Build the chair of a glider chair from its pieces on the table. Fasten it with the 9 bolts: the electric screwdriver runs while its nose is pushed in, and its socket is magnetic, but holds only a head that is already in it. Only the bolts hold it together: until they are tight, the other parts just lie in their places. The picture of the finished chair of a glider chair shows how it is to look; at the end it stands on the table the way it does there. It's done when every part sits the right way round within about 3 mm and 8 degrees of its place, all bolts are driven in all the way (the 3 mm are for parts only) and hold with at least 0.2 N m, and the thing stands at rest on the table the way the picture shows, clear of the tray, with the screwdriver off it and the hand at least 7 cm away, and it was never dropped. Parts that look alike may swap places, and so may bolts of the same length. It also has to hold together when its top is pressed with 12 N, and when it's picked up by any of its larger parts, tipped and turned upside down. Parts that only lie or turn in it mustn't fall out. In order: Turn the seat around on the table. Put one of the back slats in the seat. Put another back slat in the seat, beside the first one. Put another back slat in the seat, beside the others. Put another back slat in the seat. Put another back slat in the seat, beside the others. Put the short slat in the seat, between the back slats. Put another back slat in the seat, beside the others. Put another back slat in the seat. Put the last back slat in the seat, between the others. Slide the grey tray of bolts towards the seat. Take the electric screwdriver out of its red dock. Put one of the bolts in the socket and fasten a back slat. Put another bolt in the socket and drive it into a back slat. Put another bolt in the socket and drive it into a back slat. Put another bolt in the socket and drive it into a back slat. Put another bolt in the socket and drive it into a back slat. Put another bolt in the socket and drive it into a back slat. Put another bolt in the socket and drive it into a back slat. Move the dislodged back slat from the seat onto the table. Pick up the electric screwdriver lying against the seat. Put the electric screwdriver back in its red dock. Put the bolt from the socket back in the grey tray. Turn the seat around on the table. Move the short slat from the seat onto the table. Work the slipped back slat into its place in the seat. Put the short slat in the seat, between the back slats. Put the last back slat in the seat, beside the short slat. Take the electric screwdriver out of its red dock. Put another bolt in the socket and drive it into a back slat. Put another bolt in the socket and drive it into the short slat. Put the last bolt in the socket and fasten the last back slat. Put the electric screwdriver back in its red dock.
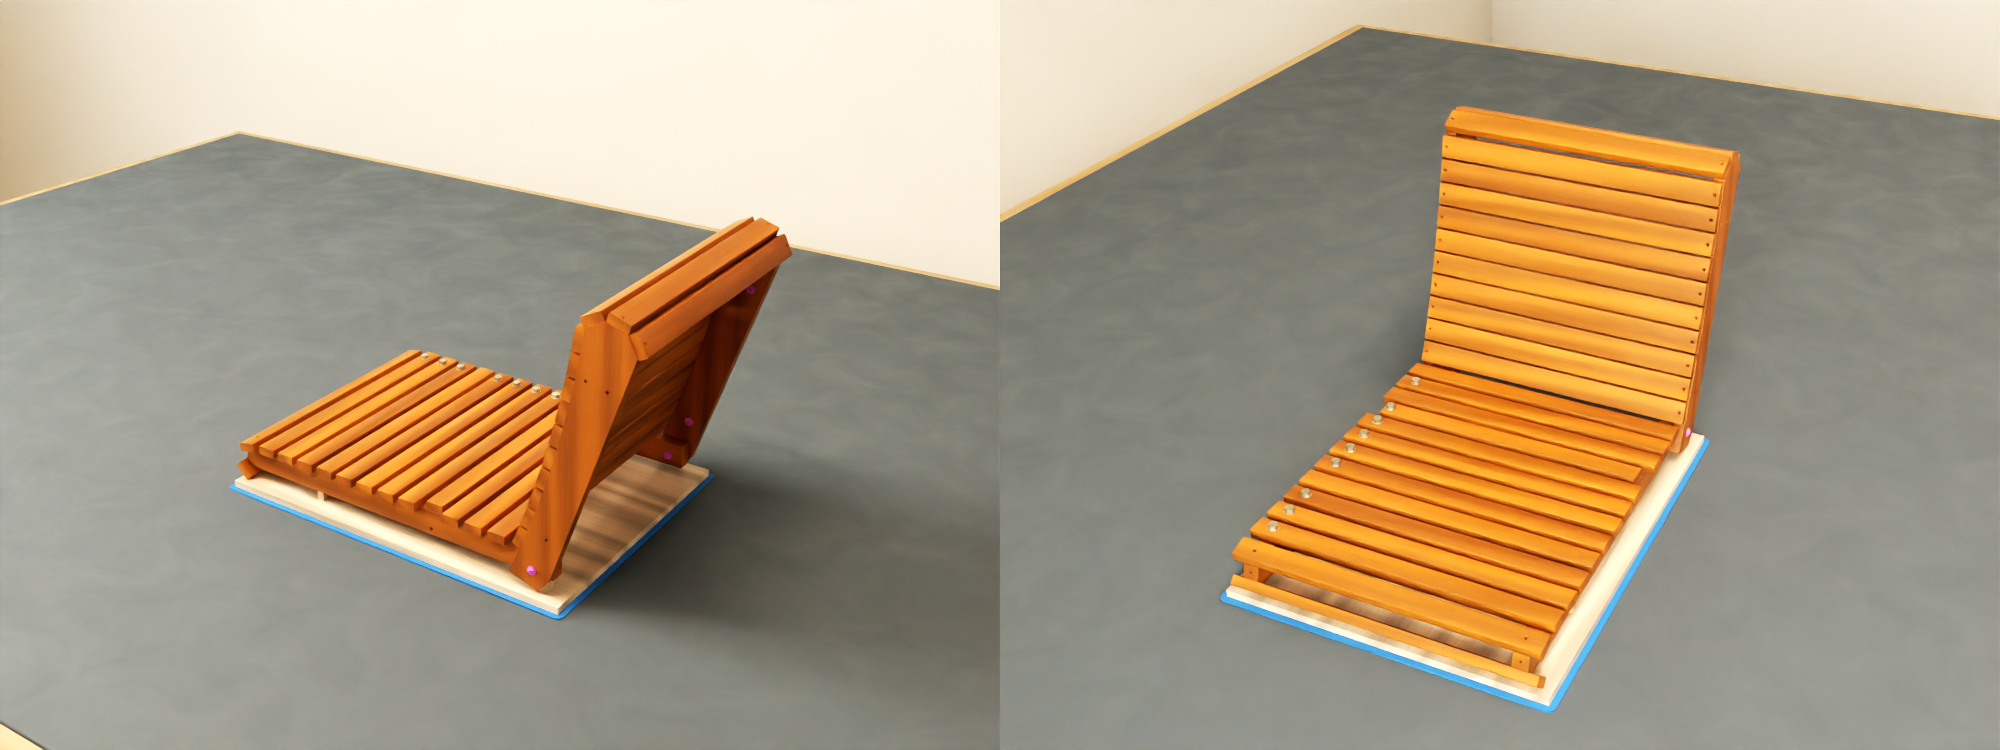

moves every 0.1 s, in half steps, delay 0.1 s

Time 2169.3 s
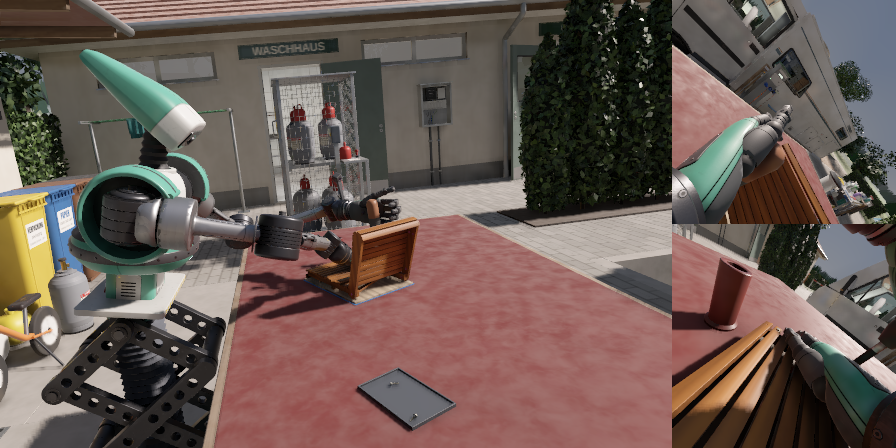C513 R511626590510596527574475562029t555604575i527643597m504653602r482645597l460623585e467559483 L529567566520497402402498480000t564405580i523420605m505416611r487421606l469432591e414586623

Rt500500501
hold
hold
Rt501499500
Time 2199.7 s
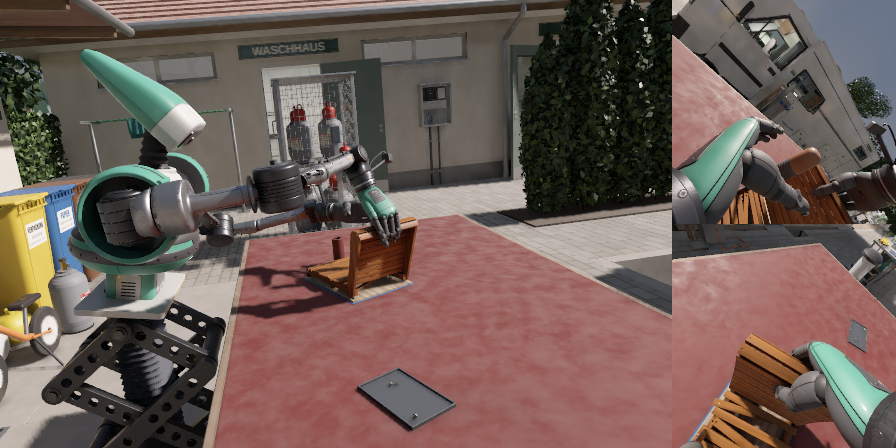C513 R529580546501595531554526420008t517540623i521569623m506556625r488562621l472603603e471532478 L519572590537500407407500463096t515513623i521395624m504393625r487393621l472396602e396586631

Rt505541476i499491499
hold
Rt506542475m497487496r500500501
Rt506542475m497486495r500497500
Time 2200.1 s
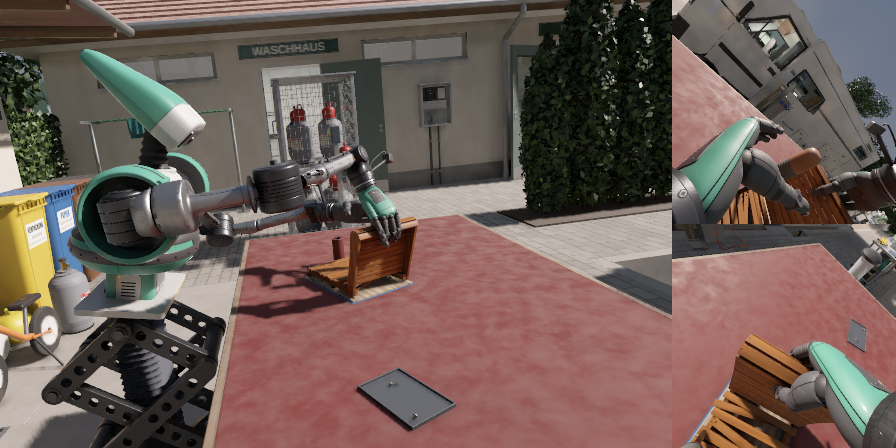C513 R529580545501595532554526420008t516539624i523569624m508554624r488560620l472603603e471532478 L520572590537500407407500463096t515513623i521395624m504393625r487393621l472396602e396586631

Rr500498500
Rt506543474i499490498m498484493
Rr500499500
hold
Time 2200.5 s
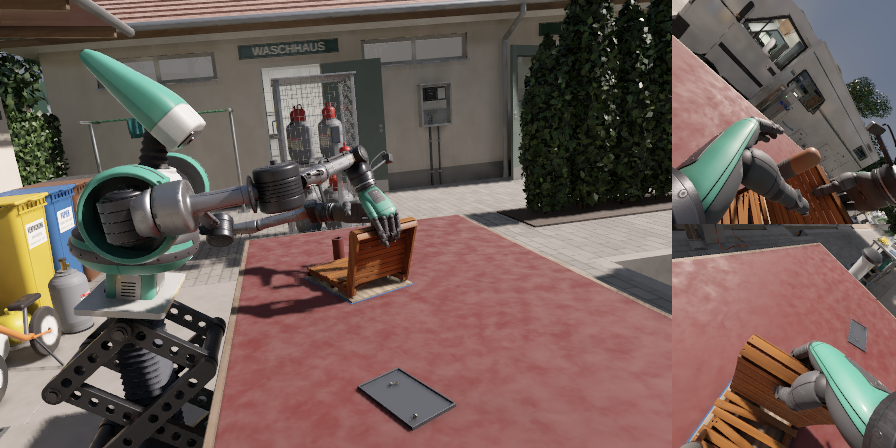C513 R529580546501595531554526419008t516539624i521568624m506554625r488559621l472603603e471532478 L519572590537500407407500463096t515513623i521395624m504393625r487393621l472396602e396586631

Rr500498499
Rr500498499
hold
Rr500497499
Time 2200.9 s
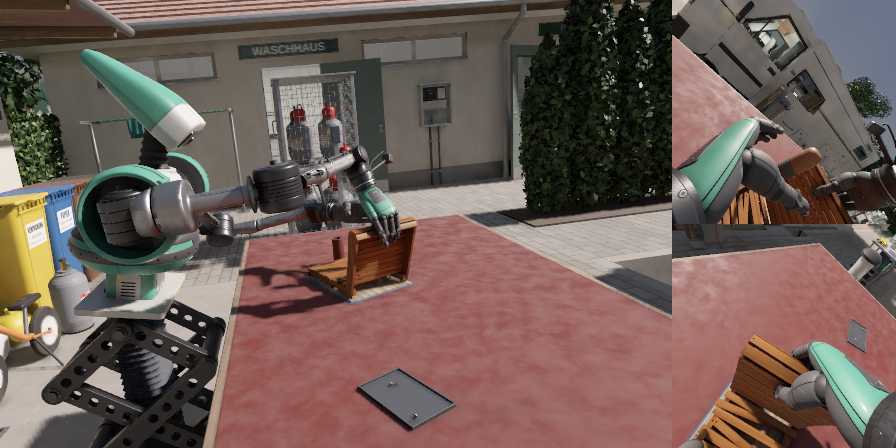C513 R529580546501595531554526420007t516539624i520569624m505554625r488560621l472603603e471532478 L519572590537500407407500463096t515513623i521395624m504393625r487393621l472396602e396586631

Ri500491498
hold
Rr500499500
hold
